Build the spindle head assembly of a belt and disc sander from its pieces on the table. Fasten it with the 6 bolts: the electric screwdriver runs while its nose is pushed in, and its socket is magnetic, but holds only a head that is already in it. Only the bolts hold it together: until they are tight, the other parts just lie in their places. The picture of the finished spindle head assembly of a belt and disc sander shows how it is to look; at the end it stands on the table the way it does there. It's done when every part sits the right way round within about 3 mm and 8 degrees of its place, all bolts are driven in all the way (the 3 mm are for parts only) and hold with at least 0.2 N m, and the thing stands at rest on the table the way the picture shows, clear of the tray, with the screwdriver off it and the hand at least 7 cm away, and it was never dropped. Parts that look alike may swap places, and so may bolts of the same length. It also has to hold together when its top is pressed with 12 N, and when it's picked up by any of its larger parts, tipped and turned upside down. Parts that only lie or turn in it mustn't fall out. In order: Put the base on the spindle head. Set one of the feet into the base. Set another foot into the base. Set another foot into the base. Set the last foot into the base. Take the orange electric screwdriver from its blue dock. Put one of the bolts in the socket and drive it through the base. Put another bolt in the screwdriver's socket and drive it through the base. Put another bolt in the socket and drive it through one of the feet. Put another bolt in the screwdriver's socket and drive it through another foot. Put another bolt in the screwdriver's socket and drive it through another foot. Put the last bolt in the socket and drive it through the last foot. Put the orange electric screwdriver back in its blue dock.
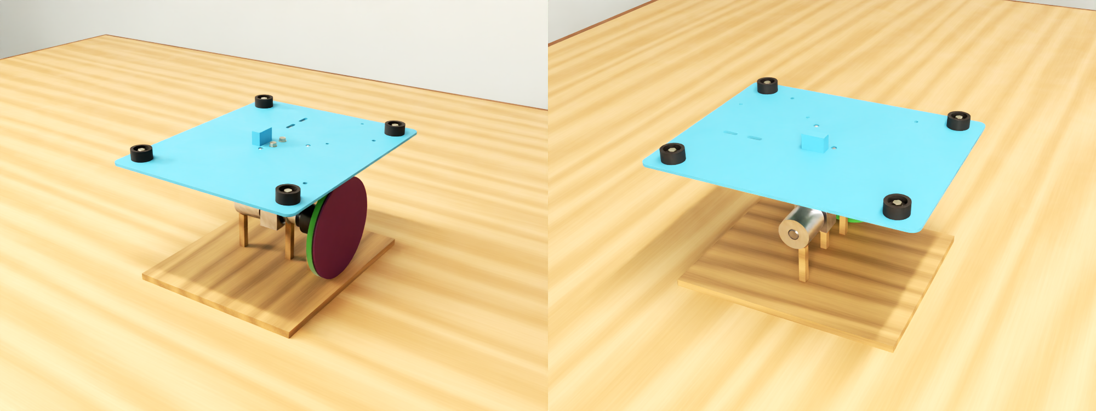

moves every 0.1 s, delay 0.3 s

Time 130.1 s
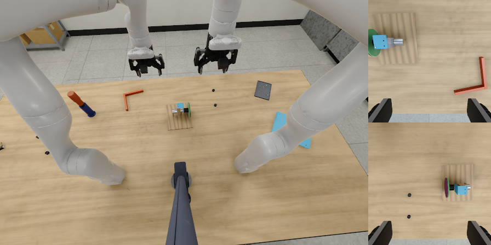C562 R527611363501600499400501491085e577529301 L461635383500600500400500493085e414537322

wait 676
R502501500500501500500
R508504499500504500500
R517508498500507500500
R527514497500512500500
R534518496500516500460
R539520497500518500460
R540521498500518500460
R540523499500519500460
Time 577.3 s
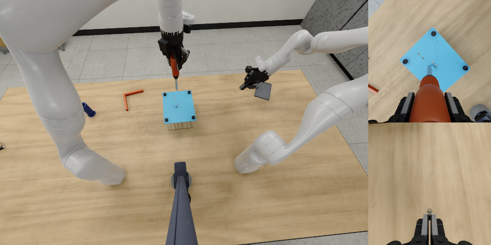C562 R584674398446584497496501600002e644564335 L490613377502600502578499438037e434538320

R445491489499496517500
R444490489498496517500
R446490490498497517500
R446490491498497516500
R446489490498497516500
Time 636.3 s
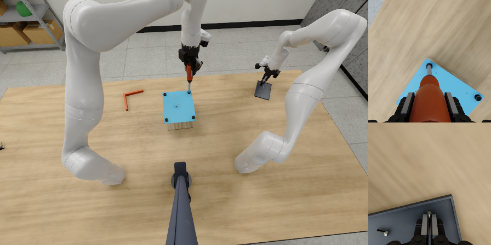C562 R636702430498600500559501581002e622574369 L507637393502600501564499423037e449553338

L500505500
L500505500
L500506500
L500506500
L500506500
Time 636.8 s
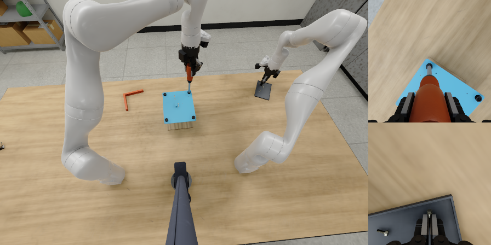C562 R636702430498600500559501581002e622574369 L507638393502600501564500423037e449553338

L500506500
L500507500
hold
hold
L500507500
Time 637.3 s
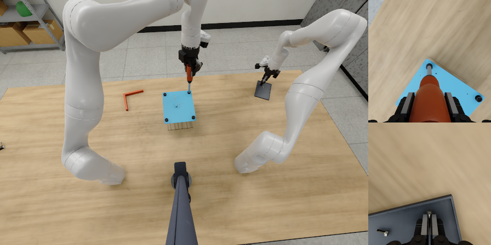C562 R636702430498600500559501581002e622574369 L507638393502600501564500423037e449553338

hold
hold
L500507500
hold
hold
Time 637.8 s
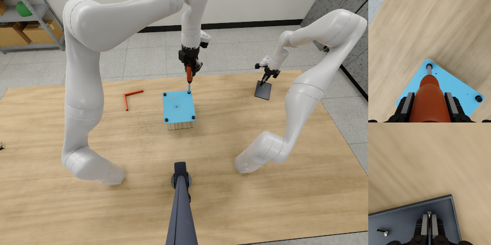C562 R636702430498600500559501581002e622574369 L507638393502600501564500423037e449553338

L500507500
hold
hold
hold
hold
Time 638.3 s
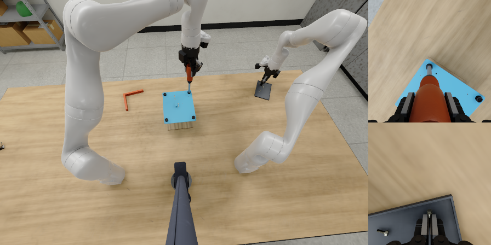C562 R636702430498600500559501581002e622574369 L507638393502600501564500423037e449553338

hold
hold
L500507500
hold
hold
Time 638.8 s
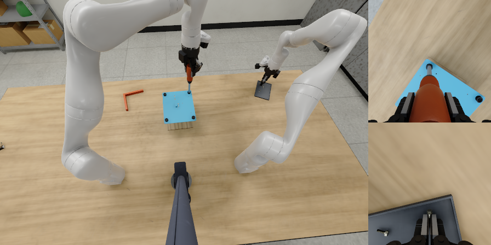C562 R636702430498600500559501581002e622574369 L507638393502600501564500423037e449553338

L500507500
hold
L500507500
hold
L500508500
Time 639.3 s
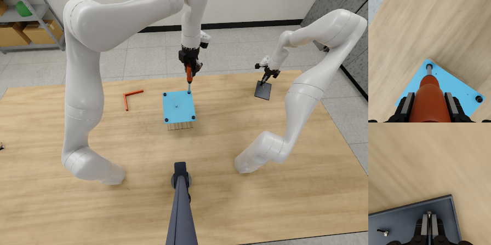C562 R636702430498600500559501581002e622574369 L507639393502600501564500423037e449553338

hold
hold
L500507500
hold
hold
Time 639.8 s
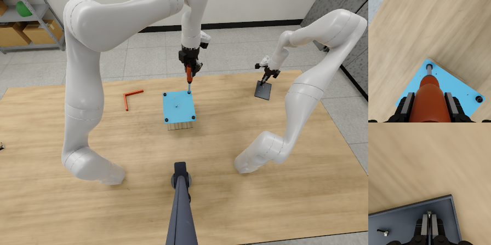C562 R636702430498600500559501581002e622574369 L507639393502600501564500423037e449553338

L500507500
hold
hold
L500507500
hold
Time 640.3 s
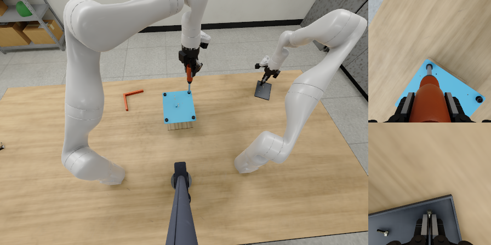C562 R636702430498600500559501581002e622574369 L507639393502600501564500423037e449553338

L500507500
hold
L500507500
hold
hold
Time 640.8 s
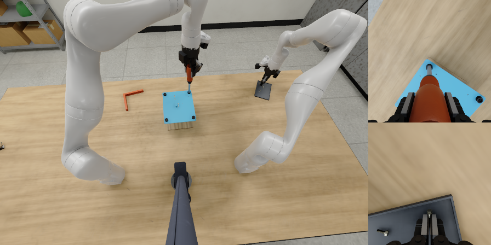C562 R636702430498600500559501581002e622574369 L507639393502600501564500423037e449553338

hold
L500508500
hold
hold
hold
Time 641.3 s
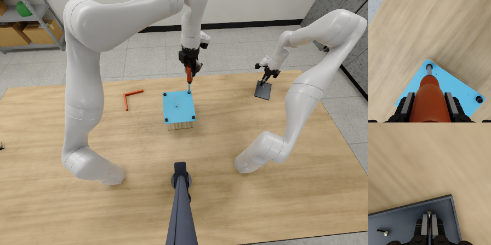C562 R636702430498600500559501581002e622574369 L507639393502600501564500423037e449553338

hold
hold
hold
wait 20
L500506500
L500503500
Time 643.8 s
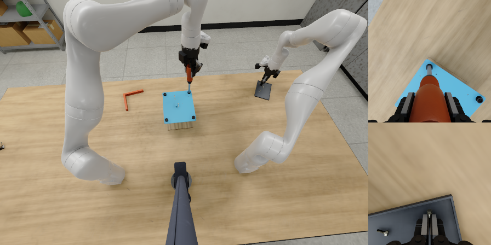C562 R636702430498600500559501581002e622574369 L507639393502600501564500423037e449553338

L500500500
L500498500
L500498500
hold
L500499500
L500498500
R500498500
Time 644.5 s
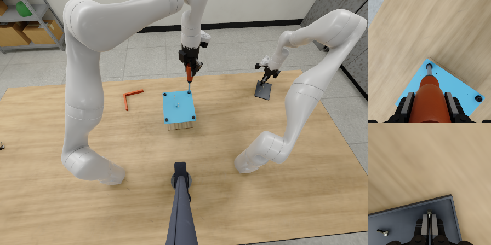C562 R636702430498600500559501581002e622574369 L507638393502600501564500423037e449553338

R499490499 L500497500
R494480498501499501500
R483471495503497504500 L500496500
R471469489505494508500
R461470487507492511500 L500495500
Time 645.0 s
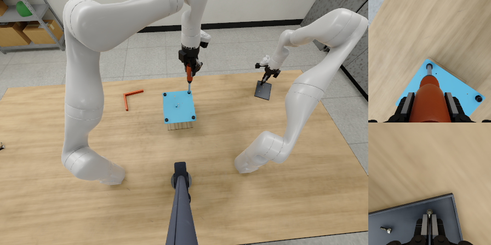C562 R635699430498600500559501581002e621574368 L507638393502600501564500423037e449553338

R455472486507492512500
R450476484507491513500 L500495500
R450478482507491514500
R452482480507491515500 L500495500
R451485480506490516500
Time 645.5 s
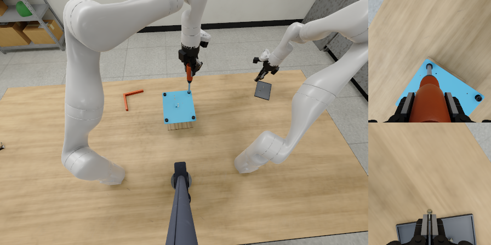C562 R616684424481598509548501587002e623561355 L507638393502600501564499423037e449553338

R449487481506490516500
R448489482505490516500 L500496500
R449490483505490516500
R450490482504490517500
R449489481504490517500 L499501500
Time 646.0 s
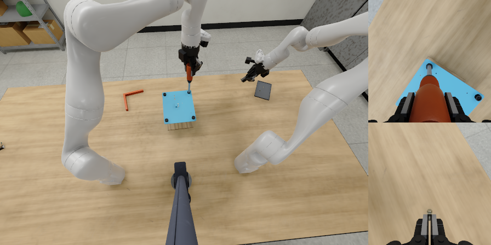C562 R590676414455588515532501595002e630556341 L507637393502600501564500423037e449553338

R448487480503490517500
R447487480502490517500 L500498500
R446488480502490517500 L500498499
R447487480501491517500
R448486480501491517500 L500493500
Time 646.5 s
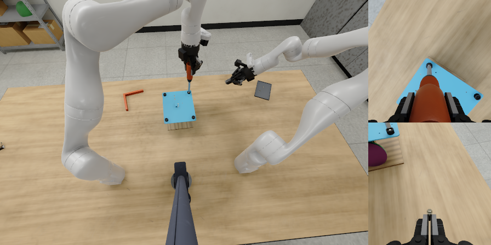C562 R563670405430571510514500599002e642564338 L507636393502600501564500423037e449552338

R449486479500490517500 L501484501
R448488479500490516500 L499473499
R448491479499491516500 L492462491
R448493480499491516500 L483457484
R450492482498492515500 L474457479
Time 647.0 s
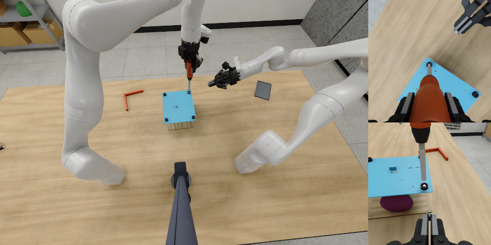C562 R535663395412547497496500600002e651581347 L507631393502600501564500423037e449552337

R450490482498492514500 L468465476
R452490482498493512500 L468475477
R457493483498495509500e479533530 L474484481
R467497489499497505500 L484499488
R479500494 L493507495
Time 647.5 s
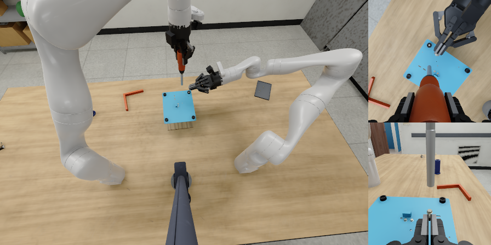C562 R508659385404522481481499598002e650606365 L495612383502600502564500423037e441544328

R491501498 L498507499
hold
R500500501 L500499500
hold
hold
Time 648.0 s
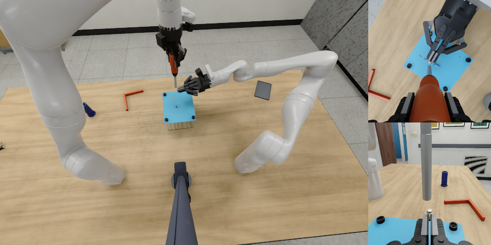C562 R495658381404516477477499597002e642616376 L489612379502600501564500423037e434539322

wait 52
L502500501
L504502503
L505504503
L504504503
L503503502
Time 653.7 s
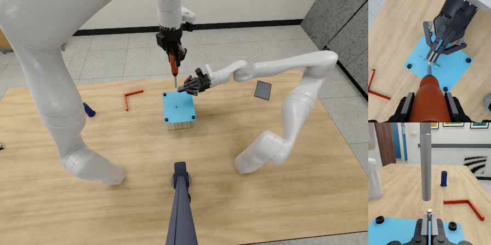C562 R495658381404516477477499597002e642616375 L490612379502600501564500423037e434539322

L501503501
L500502500
L500501500
L500500500500495500500
L500500500500488500500
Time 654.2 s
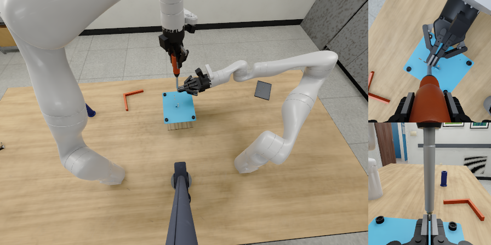C562 R495658381404516477477499597002e642616375 L491614380502600501564500423037e436540323

L500500500500484500500
L500499500500482500500
L498499500500482499500
L498498500500482499500
L500498500500482500500
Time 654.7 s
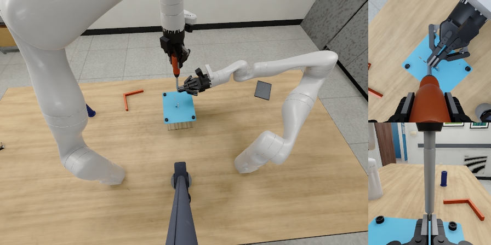C562 R495658381404516477477499597002e642616375 L491615380502600501576500435037e436540323

L501499500500482501500
L500499500500482500500
L500498500500482500500
L499498501499482500500
L499498500500482500500
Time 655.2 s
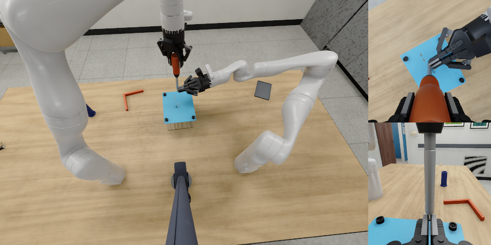C562 R495657381404516477477499597002e642616375 L491615380502600502593499464037e437540321

L499499500500482500500
L499498499500482500500
L499499501499482500500
L499498501499482500500
L500498499500482501500
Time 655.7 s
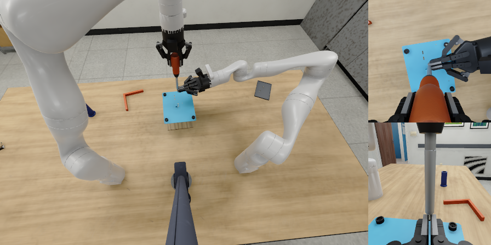C562 R495657381404516477477499597002e642616375 L491615380502600502600498497037e438539320

R501500500 L500498499500482501500
L499498500500482500500
L499499501499483500500
L500499500500495501500
L500499500500509501500
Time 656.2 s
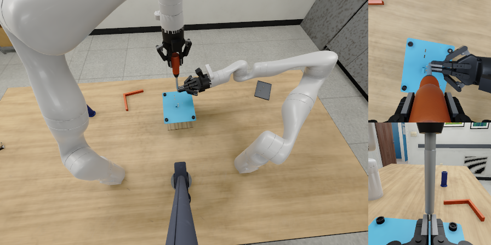C562 R495657381404516477477499597002e642616375 L491615380502600502595498531037e439539319

L500499500500516501500
R500500500 L499499500500518500500
L500500500500518501500
L500499500500518501500
L501499500500518501500
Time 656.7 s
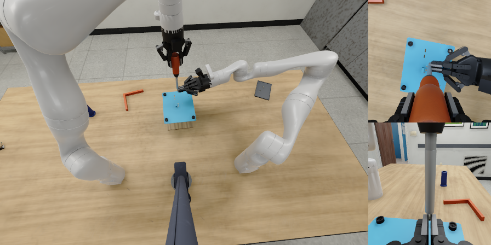C562 R495657381404516477477499597002e642616375 L491615380502600502597498525037e439539319

L499499500500518500500
L500500500500518500500
L500499500500518500500
L501499499501518501500
L501499499501518501500
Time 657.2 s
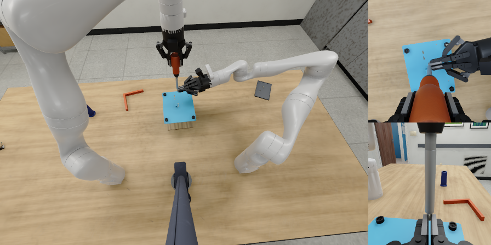C562 R495657381404516477477499597002e642616375 L491615380502600501600498492037e438540320

L500499500500518500500
L499499500500518500500
L500500500500518500500
L501499500500518501500
L501499500500518501500
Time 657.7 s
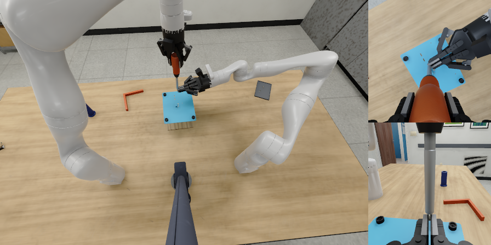C562 R495657381404516478477499597002e642616375 L491615380502600501591499460037e437540321

L500500500500518500500
L500499498501518500500
L500499500500515500500
L500499500500503500500
L500500501499489500500
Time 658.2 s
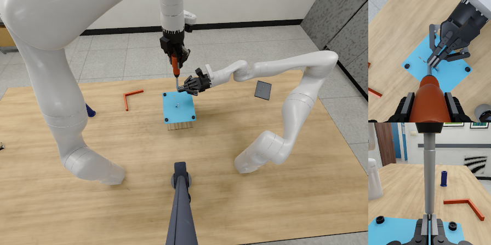C562 R495657381404516477477499597002e642616375 L491615380502600501573499431037e436540323

L500500500500483500500
L500500500500488500500
hold
hold
hold
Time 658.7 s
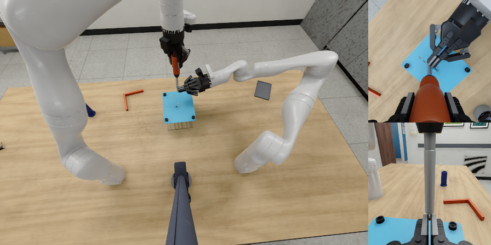C562 R495658381404516477477499597002e642616375 L491615380502600501577499437037e436540323

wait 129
R500500500500500500504
hold
hold
hold
R504501501
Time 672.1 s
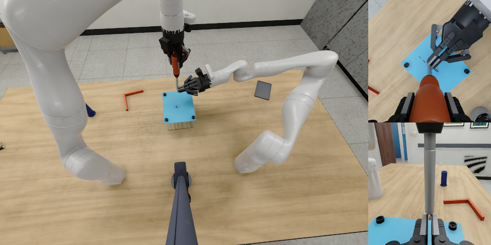C562 R495657381404516477477499597011e642616375 L491615380502600501579499438037e436540323

R512501503
R525502508500503498500
R538504511501508495500
R545506513501512492500
R545506513501514490500
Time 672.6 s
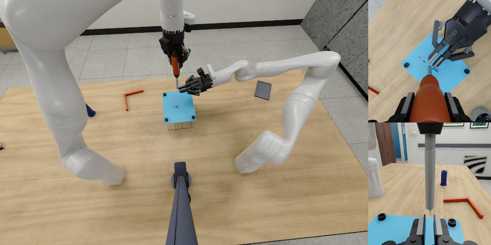C562 R498658382404517478477499597010e644616374 L491615380502600501579499438037e436540323

R542507513501515488503 L496501502
R540508514500516488500 L489505505
R539507515499516489496 L479512509
R539507514499516489500 L469520512
R539507513498516488500 L465526515
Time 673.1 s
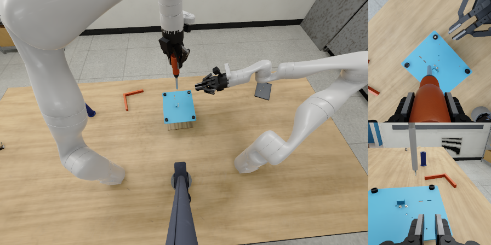C562 R521661388406533501501499600013e657601354 L490616381502600501578499438037e436540323

R539508512497516488500 L466528515
R538508512497516489500 L475525512
R537509512496516489500 L486520506501500501500
R536509511495516489500 L495512502
R536508512495516490500
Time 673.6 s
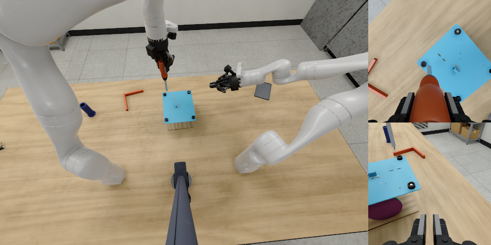C562 R542665395418552526530500595008e658580334 L475628388502600501579499438037e429539323

R536508512495516490500
R537508513494516490500 L501499499
R536508512493515490500e458463496
R537507514492516491500
R536507514492516492500 L500499500
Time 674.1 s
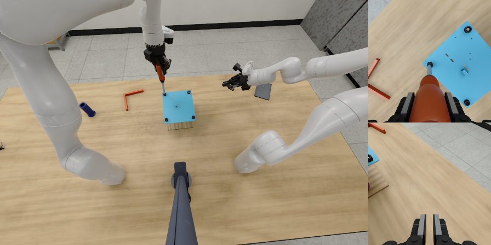C562 R562669401439568541556500583008e648562324 L472633389501600502579500438037e428539323

R538508514492516491500
R538509511491516492500
R537508510491516492500
R536508509491515493500
R534507509490515494500
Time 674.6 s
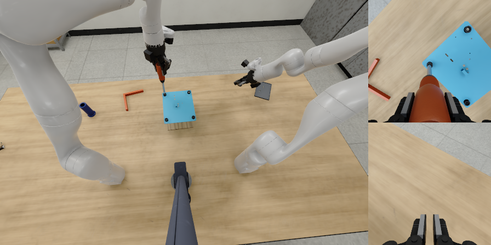C562 R581674407463582544578501563008e627547325 L472633389501600502578500438037e428539323

R536508510490516494500
R535508511489515494500
R537509511489516495500
R537509511488516496500
R537510510488516497500
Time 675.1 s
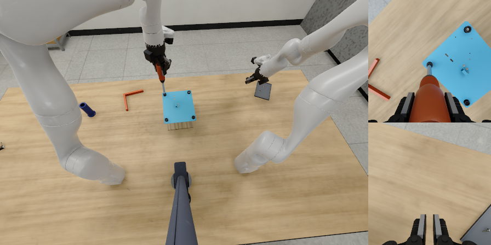C562 R601677412483591537593502538008e607541334 L472633389502600502578500438037e428539323

R536512510488515497500
R536515510488516498500
R536517509488516499500
R536520508488515499500
R535524508489514500500
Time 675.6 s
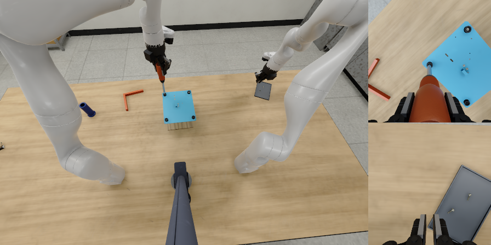C562 R620682417496598520600502510008e598547350 L472633389501600502578500438037e428539323

R527525508491512500500
R516523504495507500500e505526523
R505517503
R501508501500501500500
R500502500
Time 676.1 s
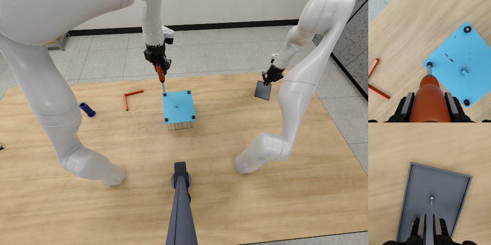C562 R637693421499600502599501484008e601564369 L472633389502600502578500438037e428539323

hold
hold
hold
hold
hold
hold
